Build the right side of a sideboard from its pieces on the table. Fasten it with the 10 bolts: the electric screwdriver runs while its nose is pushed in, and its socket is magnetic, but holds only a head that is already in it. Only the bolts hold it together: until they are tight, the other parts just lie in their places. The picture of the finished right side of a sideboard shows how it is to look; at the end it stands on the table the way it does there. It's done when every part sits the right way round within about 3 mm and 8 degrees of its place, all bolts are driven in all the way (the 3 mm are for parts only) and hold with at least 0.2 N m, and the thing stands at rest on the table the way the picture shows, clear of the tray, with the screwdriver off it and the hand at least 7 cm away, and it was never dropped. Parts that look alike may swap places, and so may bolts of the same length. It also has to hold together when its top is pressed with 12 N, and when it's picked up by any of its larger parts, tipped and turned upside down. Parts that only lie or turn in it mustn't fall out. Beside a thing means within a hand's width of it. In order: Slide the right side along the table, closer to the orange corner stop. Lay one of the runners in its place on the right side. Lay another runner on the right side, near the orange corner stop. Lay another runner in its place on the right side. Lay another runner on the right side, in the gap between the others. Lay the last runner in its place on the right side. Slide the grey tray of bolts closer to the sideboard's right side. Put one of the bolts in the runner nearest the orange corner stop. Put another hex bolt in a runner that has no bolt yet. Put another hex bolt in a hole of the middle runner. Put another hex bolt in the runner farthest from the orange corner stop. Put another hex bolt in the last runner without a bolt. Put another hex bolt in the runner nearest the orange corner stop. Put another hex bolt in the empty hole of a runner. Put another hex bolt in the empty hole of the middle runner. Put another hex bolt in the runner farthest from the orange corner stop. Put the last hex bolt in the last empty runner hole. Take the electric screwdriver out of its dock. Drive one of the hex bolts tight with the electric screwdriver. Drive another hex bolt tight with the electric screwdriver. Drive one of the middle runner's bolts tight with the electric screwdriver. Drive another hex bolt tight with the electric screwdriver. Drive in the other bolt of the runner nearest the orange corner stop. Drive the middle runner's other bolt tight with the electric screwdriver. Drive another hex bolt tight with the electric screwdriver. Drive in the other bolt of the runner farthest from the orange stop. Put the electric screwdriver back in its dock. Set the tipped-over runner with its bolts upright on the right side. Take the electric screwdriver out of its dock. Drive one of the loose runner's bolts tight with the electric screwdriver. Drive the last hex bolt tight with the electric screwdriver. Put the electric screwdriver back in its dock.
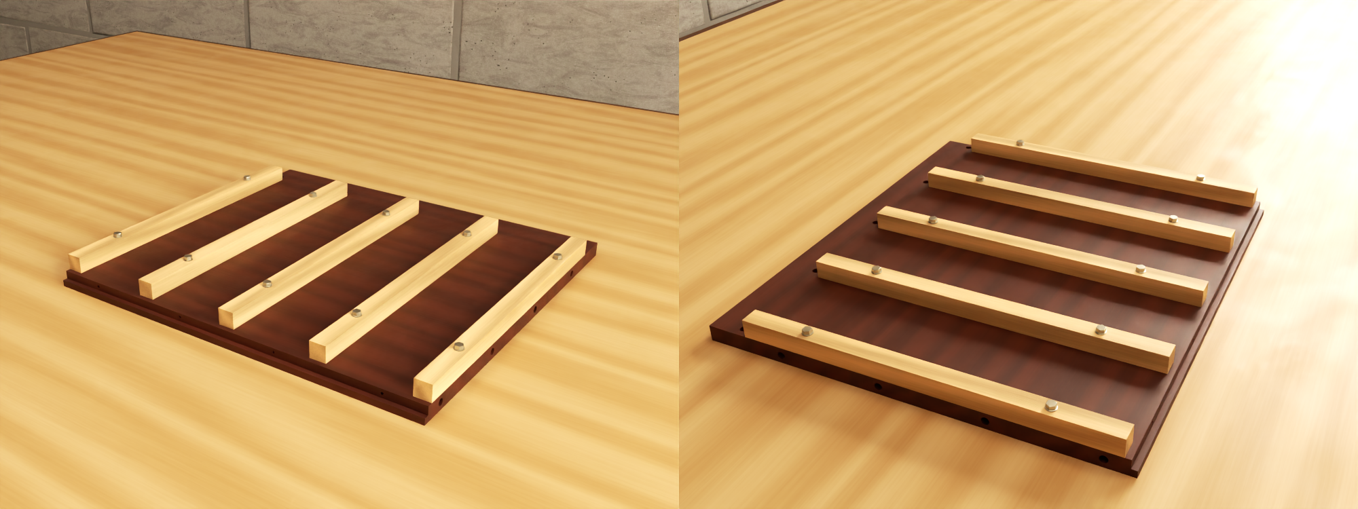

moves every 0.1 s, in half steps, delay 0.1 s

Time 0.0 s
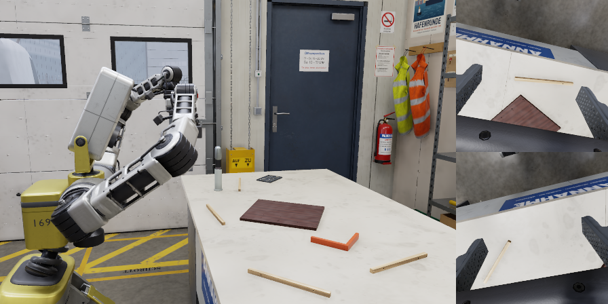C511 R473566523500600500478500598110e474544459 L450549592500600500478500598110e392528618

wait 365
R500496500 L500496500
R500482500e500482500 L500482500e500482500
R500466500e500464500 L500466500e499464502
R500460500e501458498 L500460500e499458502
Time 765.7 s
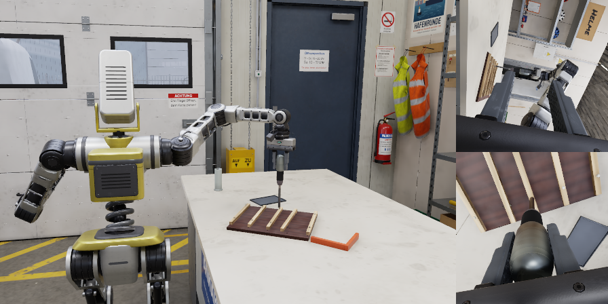C511 R556590625500600500409500542035e490536653 L369588663598500521500400500040e307624589

R498502499
R500502500
hold
R500502500
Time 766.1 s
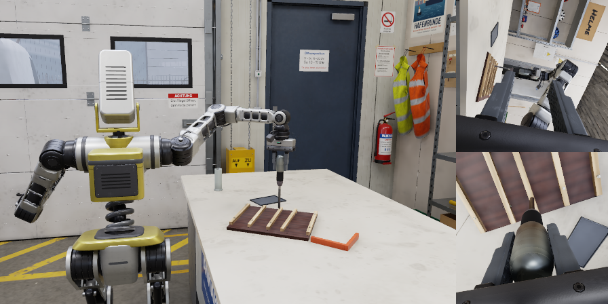C511 R556591625500600500409500542035e490536653 L369588663598500521500400500040e307624589

R499504502
hold
R500498500
hold
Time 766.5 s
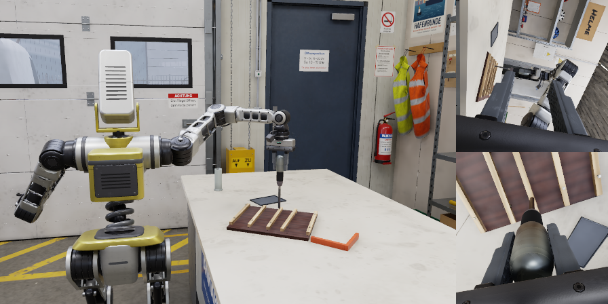C511 R556591625500600500409500542035e490536653 L369588663598500521500400500040e307624589

hold
hold
hold
hold
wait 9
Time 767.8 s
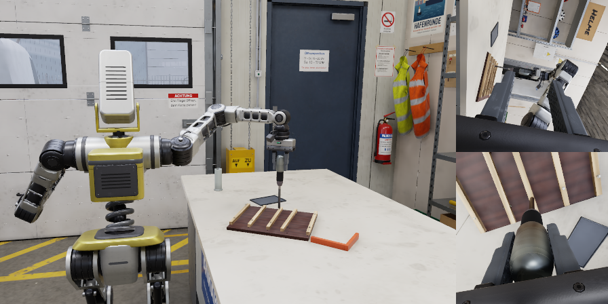C511 R556591625500600500409500542035e490536653 L369588663598500521500400500040e307624589

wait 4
R500496500
R500494500
R500494500
hold
hold
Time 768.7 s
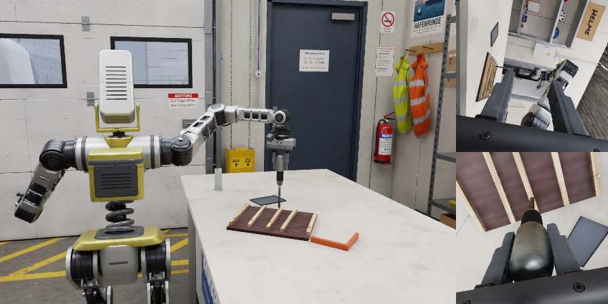C511 R556590625500600500409500542035e490536653 L369588663598500521500400500040e307624589

R500500500
R500502500
R500502500
R500502500
hold
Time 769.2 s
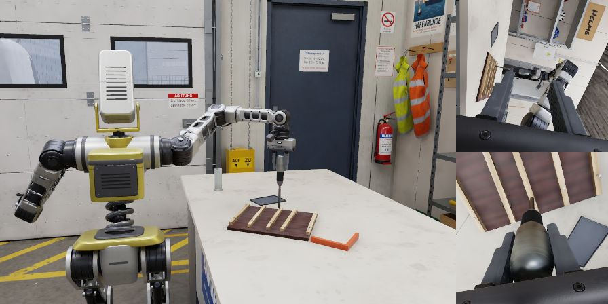C511 R556591625500600500409500542035e490536653 L369588663598500521500400500040e307624589

R500502500
R500504500
R500498500
hold
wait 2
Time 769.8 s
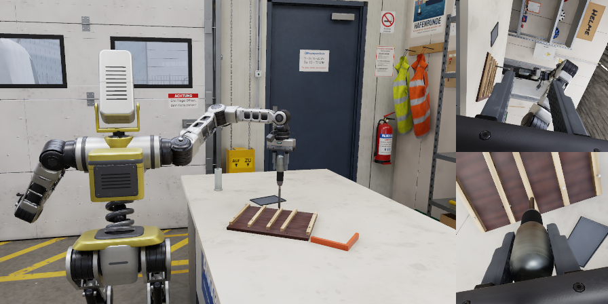C511 R556591625500600500409500542035e490536653 L369588663598500521500400500040e307624589

hold
hold
hold
hold
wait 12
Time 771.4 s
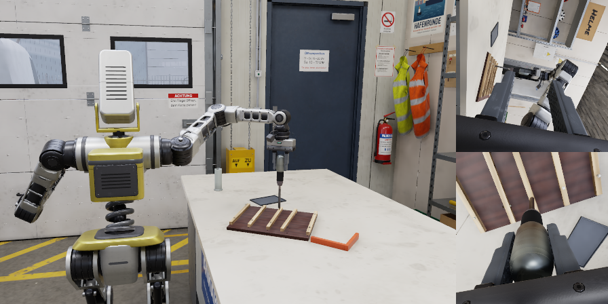C511 R556591625500600500409500542035e490536653 L369588663598500521500400500040e307624589

R500502500
R500506500
R500508500
R500508500
R500508500
hold
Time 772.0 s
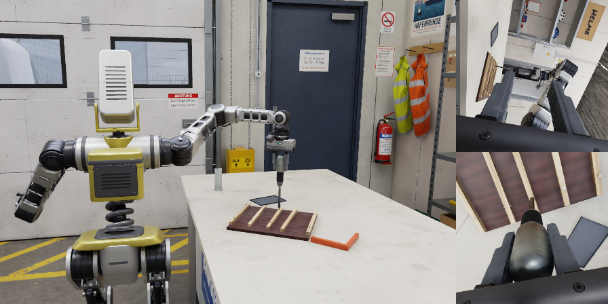C511 R556591625500600500409500542035e490536653 L369588663598500521500400500040e307624589

R500508500
hold
R500506500
R500508500
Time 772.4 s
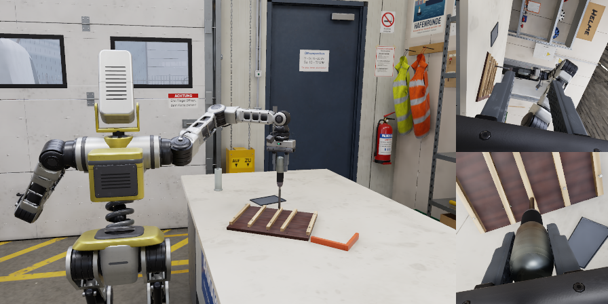C511 R556592625500600500409500542035e490536653 L369588663598500521500400500040e307624589

hold
hold
hold
hold
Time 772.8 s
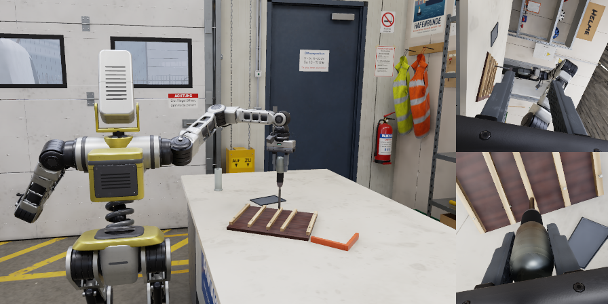C511 R556592625500600500409500542035e490537653 L369588663598500521500400500040e307624589

hold
hold
Re502518507
R500508500
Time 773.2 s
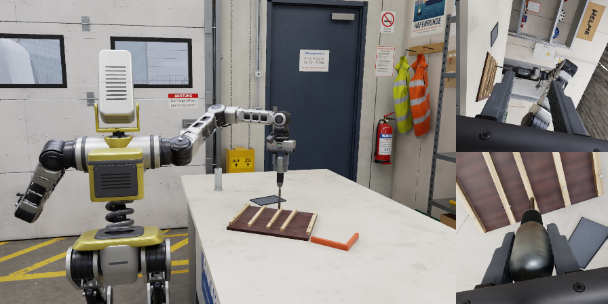C511 R556592625500600500409500542035e490537653 L369588663598500521500400500040e307624589

hold
hold
hold
R500508500500500500500
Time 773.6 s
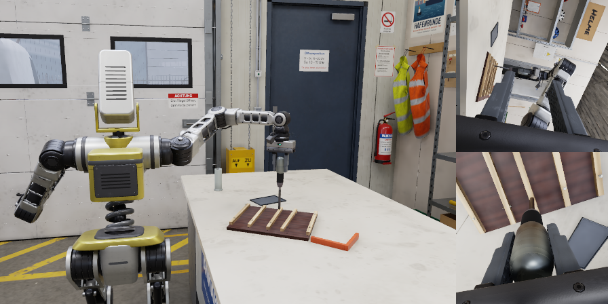C511 R556593625500600500409500542035e490539654 L369588663598500521500400500040e307624589

R500510500
hold
hold
hold
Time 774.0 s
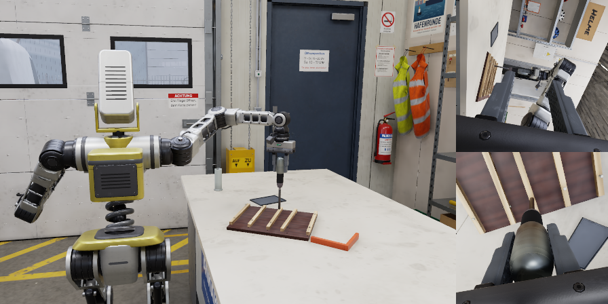C511 R556593625500600500409500542035e490539654 L369588663598500521500400500040e307624589

R500508500
R500510500
hold
hold
